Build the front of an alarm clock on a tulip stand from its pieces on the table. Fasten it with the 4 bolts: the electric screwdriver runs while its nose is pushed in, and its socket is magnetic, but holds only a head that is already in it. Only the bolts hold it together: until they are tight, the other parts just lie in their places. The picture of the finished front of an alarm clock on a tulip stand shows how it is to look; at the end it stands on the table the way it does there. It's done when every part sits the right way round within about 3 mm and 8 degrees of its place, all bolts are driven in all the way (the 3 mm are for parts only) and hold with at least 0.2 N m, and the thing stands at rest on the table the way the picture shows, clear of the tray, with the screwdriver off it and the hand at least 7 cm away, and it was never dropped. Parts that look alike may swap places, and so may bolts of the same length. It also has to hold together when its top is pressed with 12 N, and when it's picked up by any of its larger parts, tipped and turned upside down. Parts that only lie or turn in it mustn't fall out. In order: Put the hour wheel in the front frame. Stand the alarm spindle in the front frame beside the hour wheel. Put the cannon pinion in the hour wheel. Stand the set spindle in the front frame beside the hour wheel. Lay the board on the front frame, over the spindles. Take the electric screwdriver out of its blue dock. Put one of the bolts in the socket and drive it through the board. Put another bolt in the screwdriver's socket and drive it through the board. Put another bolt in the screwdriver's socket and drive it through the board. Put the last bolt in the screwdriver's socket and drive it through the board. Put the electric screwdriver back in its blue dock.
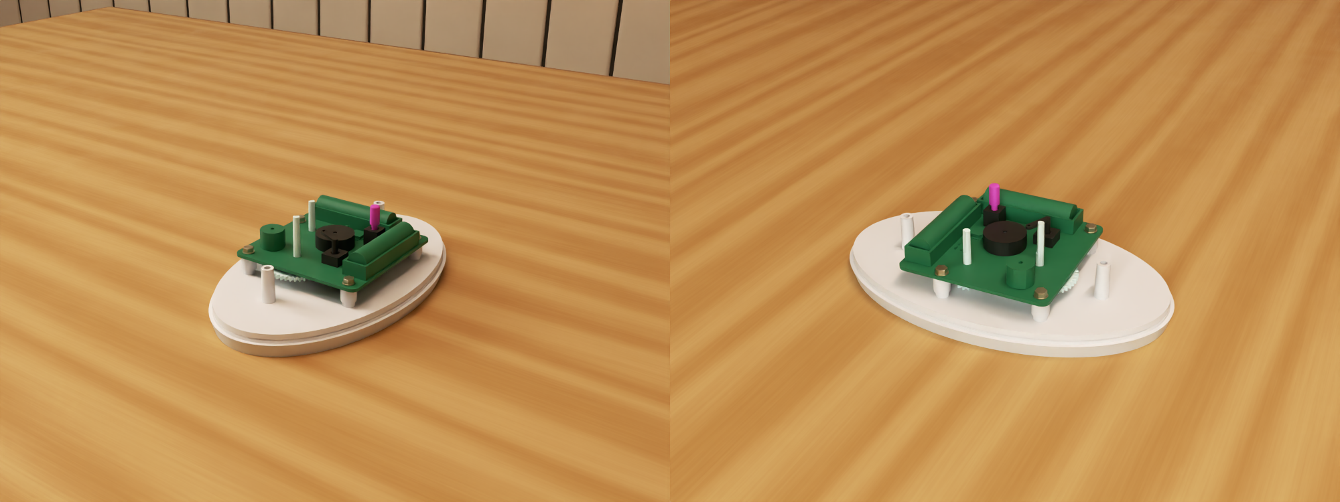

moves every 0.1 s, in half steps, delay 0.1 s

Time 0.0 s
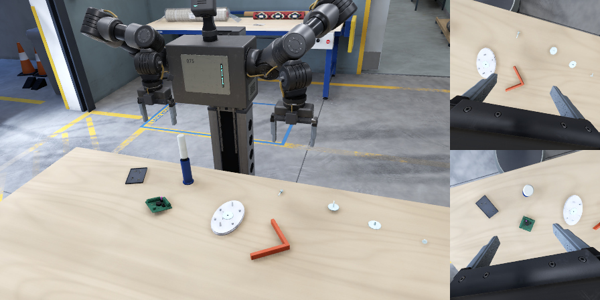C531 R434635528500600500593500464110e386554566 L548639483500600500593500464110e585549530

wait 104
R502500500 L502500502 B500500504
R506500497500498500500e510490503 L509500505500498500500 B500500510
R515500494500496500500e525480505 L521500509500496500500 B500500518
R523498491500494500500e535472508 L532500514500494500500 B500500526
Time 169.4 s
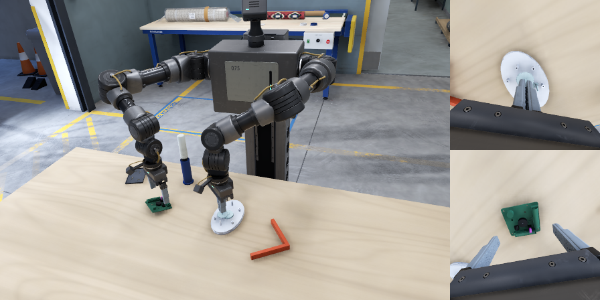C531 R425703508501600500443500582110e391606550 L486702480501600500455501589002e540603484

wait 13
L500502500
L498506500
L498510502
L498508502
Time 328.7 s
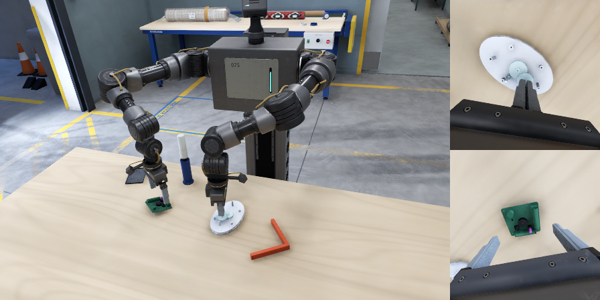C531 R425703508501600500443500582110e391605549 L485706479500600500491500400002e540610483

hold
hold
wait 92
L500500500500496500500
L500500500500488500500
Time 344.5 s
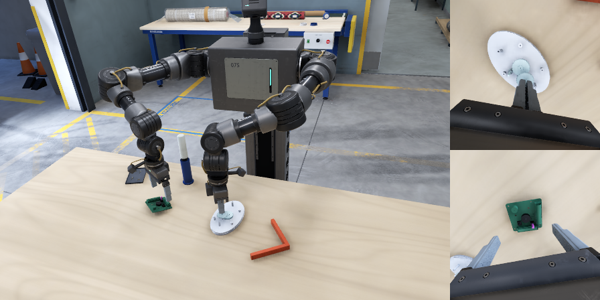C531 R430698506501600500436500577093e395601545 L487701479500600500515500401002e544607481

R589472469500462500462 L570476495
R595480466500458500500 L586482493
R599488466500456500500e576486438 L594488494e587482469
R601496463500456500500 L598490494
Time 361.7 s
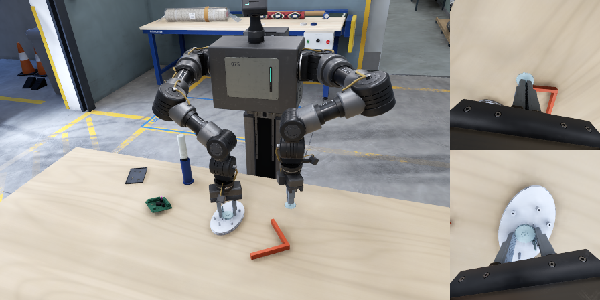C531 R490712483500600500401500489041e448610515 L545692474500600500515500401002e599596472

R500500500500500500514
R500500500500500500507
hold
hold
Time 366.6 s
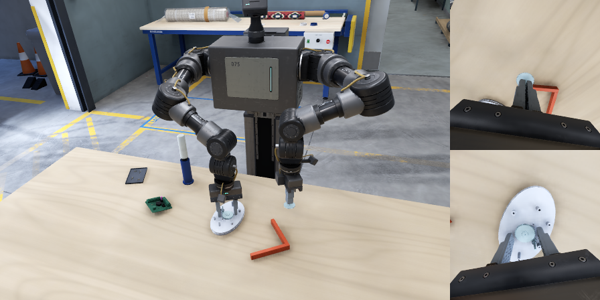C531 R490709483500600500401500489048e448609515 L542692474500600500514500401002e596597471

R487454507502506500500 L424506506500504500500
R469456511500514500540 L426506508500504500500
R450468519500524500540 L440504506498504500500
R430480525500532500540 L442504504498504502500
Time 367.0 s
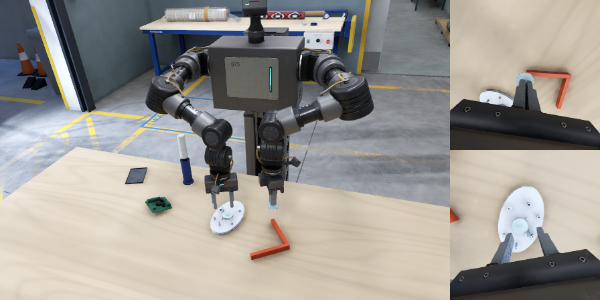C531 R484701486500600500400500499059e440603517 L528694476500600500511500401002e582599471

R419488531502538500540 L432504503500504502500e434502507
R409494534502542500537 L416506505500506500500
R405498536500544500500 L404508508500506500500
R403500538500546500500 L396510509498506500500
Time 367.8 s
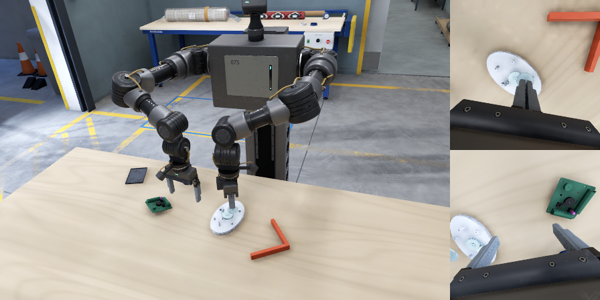C531 R446698499501600500418500557110e405602535 L491697478501600500503500400002e546602480

R409502534502544500500 L462530506
R417502529502540500500 L482524502498502502500
R432508523500532500500 L496516500
R452514519500524500500 L502508500
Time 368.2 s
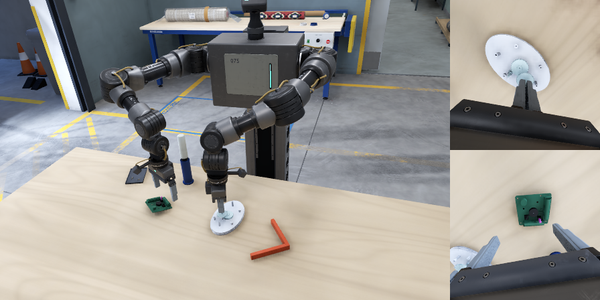C531 R429699506501600500437501578110e393603547 L485702479500600500502500400002e540607483

R469518511500516502500
R484518506
R496512500500502500500
R500506500
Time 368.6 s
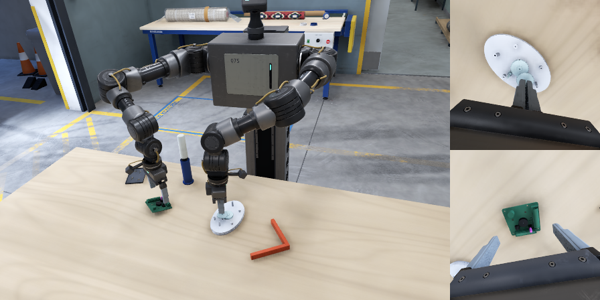C531 R425703507501600500443500582110e391606549 L485703479500600500502500400002e540607483

hold
hold
hold
hold
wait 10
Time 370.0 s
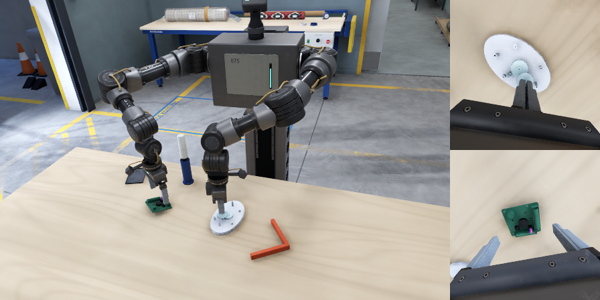C531 R425703507501600500443500582110e391606549 L485703479500600500502500400002e540607483

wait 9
L500502500
L498506500
L498508500
L498508500
L500506500
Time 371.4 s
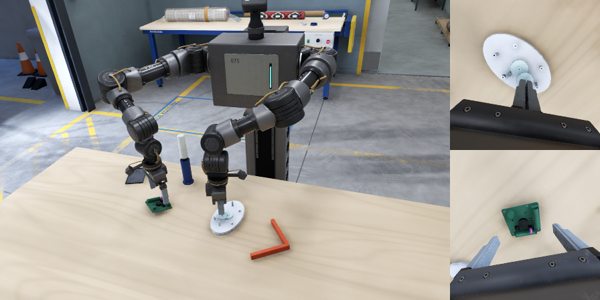C531 R425703507501600500443500582110e391606549 L485704479500600500502500400002e540608483

L502504502
L502504502
L498504502
L496502500
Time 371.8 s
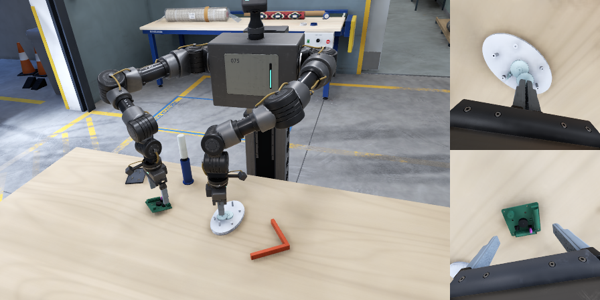C531 R425703507501600500443500582110e391606549 L485705479500600500502500400002e540609483

L498500498
L502498498
L502500500
L500500502
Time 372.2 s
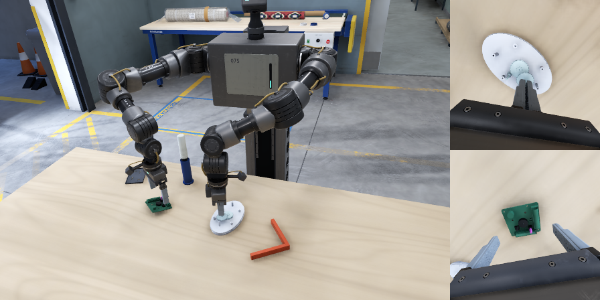C531 R425703507501600500443500582110e391606549 L485705479500600500502500400002e540609483

L498500502
L498500498
L500500500502500500500
hold
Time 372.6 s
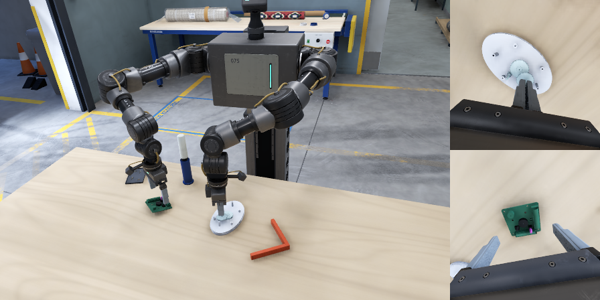C531 R425703507501600500443500582110e391606549 L485705479500600500502500400002e539609484

hold
hold
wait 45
L500502500500498500500
L500502498500496500500
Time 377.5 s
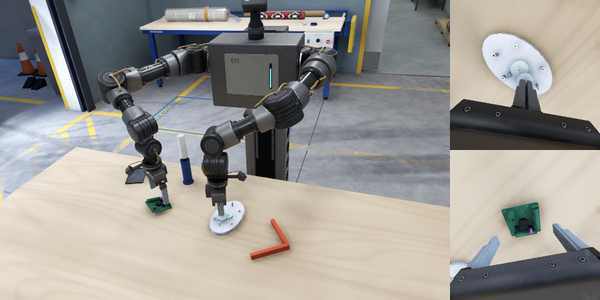C531 R425703507501600500443500582110e391606549 L485705479500600501502501400002e540609484

L500504498
hold
L500502500
L500504500
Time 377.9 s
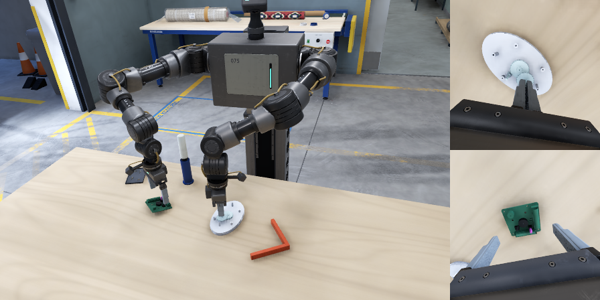C531 R425703507501600500443500582110e391606549 L485706479500600501504501400002e539610484

hold
R500502500
L500506500
hold
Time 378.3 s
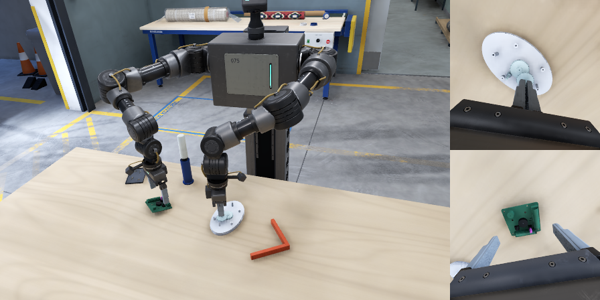C531 R425703507501600500443500582110e391606549 L485706479500600501504501400002e539610484

hold
L500508500
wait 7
L500508500
hold
hold
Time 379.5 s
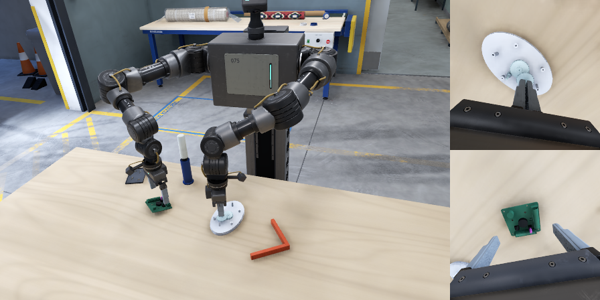C531 R425703507501600500443500582110e391606549 L485706479500600501504501400002e539610484

hold
hold
hold
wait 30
L500506500
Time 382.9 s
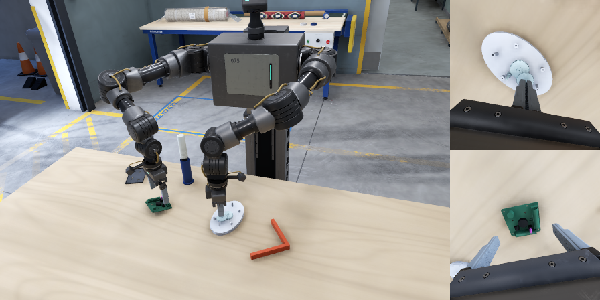C531 R425703507501600500443500582110e391606549 L485706479500600501504501400002e539610484

L500502500
L500500500
L500498500
L500498500500504500500
L502498500498508500500
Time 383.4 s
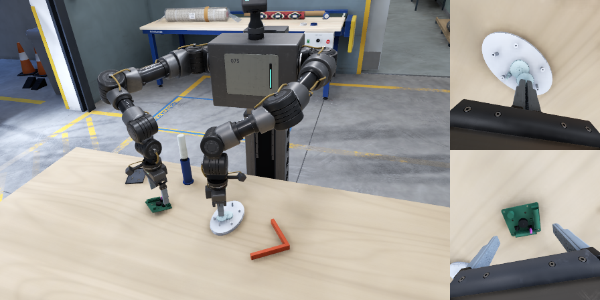C531 R425703507501600500443500582110e391606549 L485706479500600501503501400002e539609484

L502500500498508500500
L500500500500504500500
L500502498
hold
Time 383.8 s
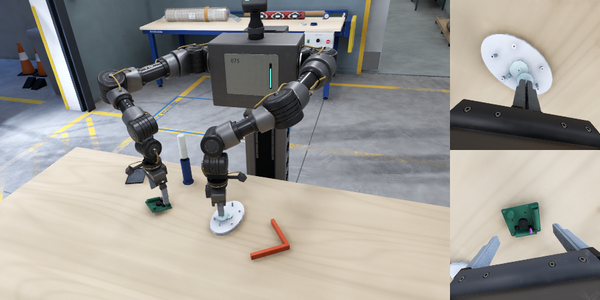C531 R425703507501600500443500582110e391606549 L485706479500600501499501400002e539609484

L500502500
L500504500
hold
hold
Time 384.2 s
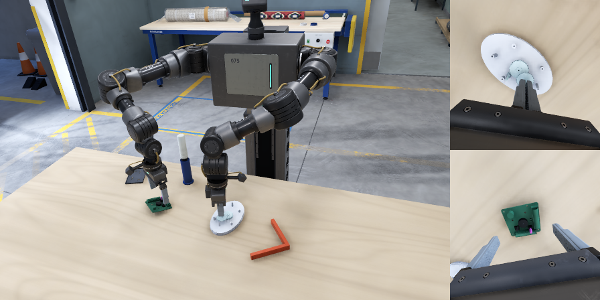C531 R425703507501600500443500582110e391606549 L485706479500600500499500400002e539609484

hold
hold
hold
hold
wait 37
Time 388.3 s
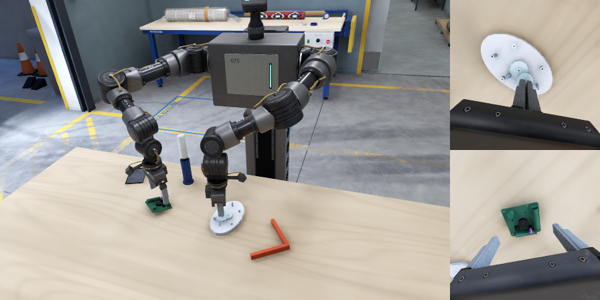C531 R425703507501600500443500582110e391606549 L485706479500600500499500400002e539609484

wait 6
L500502500500498500500
L500502498500496500500
L500502498500494500500
L500502498498494500500
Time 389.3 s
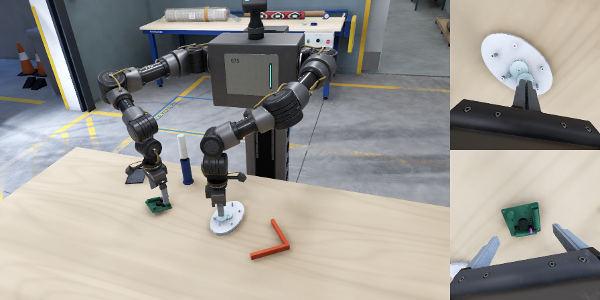C531 R425703507501600500443500582110e391606549 L485706479500600501502501400002e539610484

hold
L500502498500502500500
hold
L500502498500498500500
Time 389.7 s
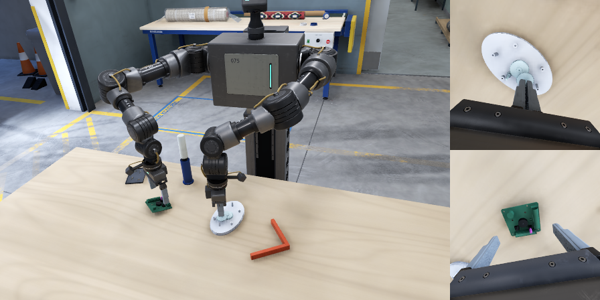C531 R425703507501600500443500582110e391606549 L485706479500600501502501400002e539610484

L500502498498494500500
L500502498498492500500
hold
L500502498500500502500
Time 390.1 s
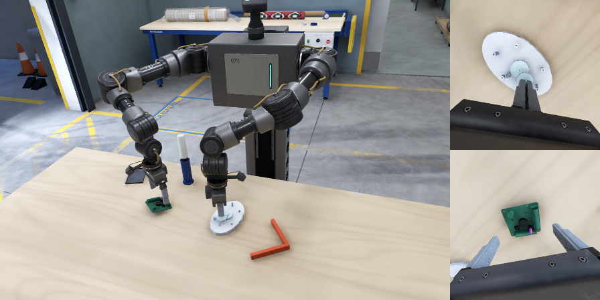C531 R425703507501600500443500582110e391606549 L485706479500600500506500400002e539610484

L500502498500504502500
hold
hold
hold
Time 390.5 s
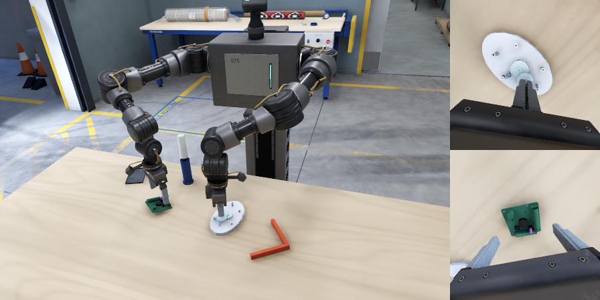C531 R425703507501600500443500582110e391606549 L485706478500600501504501400002e540610484

hold
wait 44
L500502498498504500500
L500502498498508500500
L500502498498508500500
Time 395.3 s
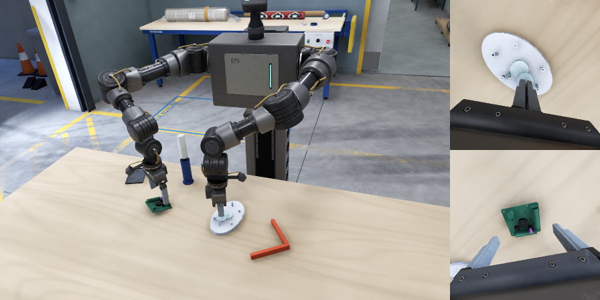C531 R425703507501600500443500582110e391606549 L485706479500600500502500400002e539610484

L500502498500508500500
L500502498500508500500
L500502498500506500500
L500502498498506500500
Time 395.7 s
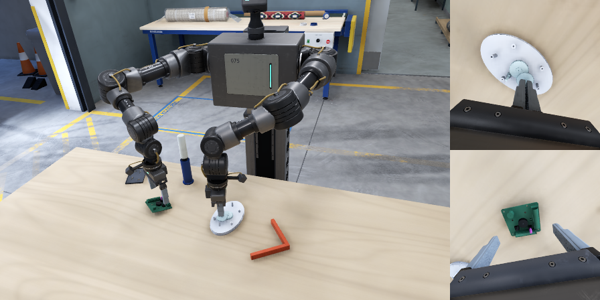C531 R425703507501600500443500582110e391606549 L485706479500600501497501400002e539609484

L500502498498508500500
hold
L500502498500506500500
hold
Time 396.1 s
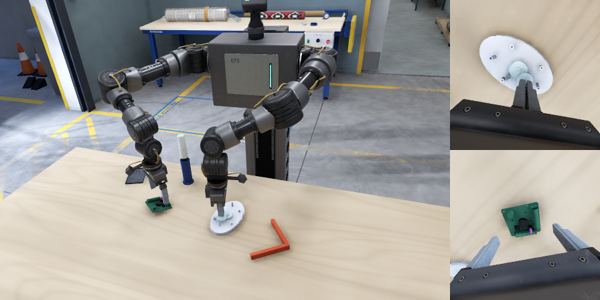C531 R425703507501600500443500582110e391606549 L485706479500600501492501400002e539609484

hold
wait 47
L500502500
L500500500
L500498500
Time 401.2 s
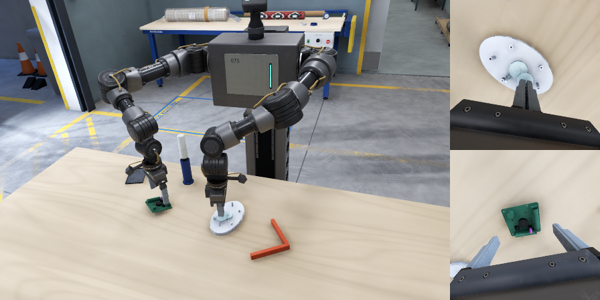C531 R425703507501600500443500582110e391606549 L485706479500600501492501400002e539609484

L502496500
L502496500498496500500
L500498500498490500500
L500500500500486500500
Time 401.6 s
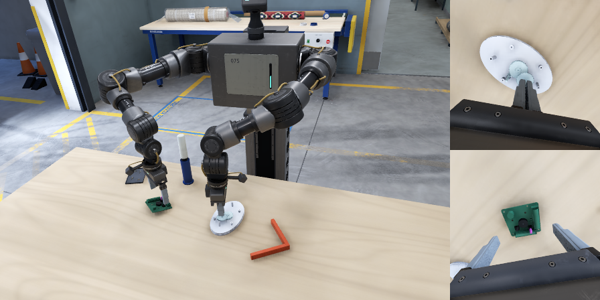C531 R425703507501600500443500582110e391606549 L485705478500600500495500400002e539609484

L500500500500484500500
L500500500500486500500
hold
hold
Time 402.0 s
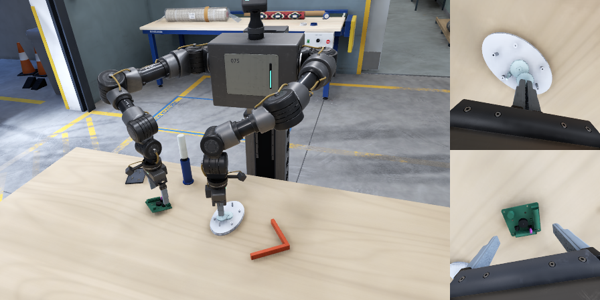C531 R425703507501600500443500582110e391606549 L485705478500600500504500400002e540610484

hold
hold
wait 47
L502502500500502500500
L502504500502504500500
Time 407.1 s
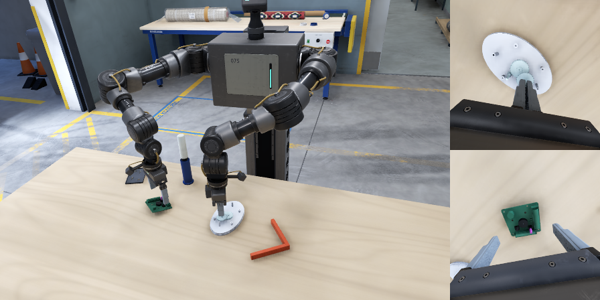C531 R425703507501600500443500582110e391606549 L485705478500600500503500400002e540610484

hold
L500502498500498500500
L500502500498494500500
L500502500500490500500
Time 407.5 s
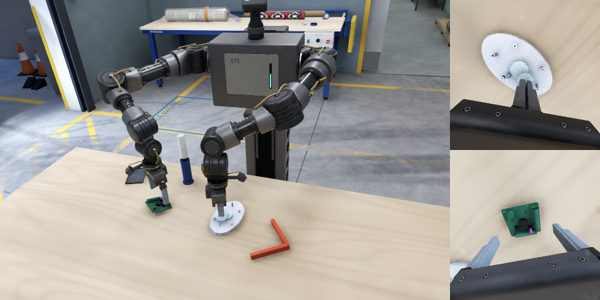C531 R425703507501600500443500582110e391606549 L485706478500600501503501400002e540610484

L500502498500488500500
L500502498500488500500
L500502500500488500500e498496500
L500502500500488500500
